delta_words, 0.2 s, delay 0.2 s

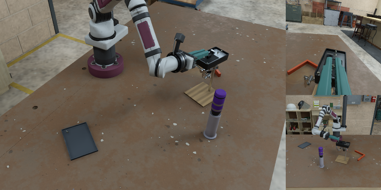R 226 533 850, 72 19 67, 69 -6 -72, 5. Camera 767, 0 66 75, 100 -1 0

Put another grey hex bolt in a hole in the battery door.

R down 7 close 1
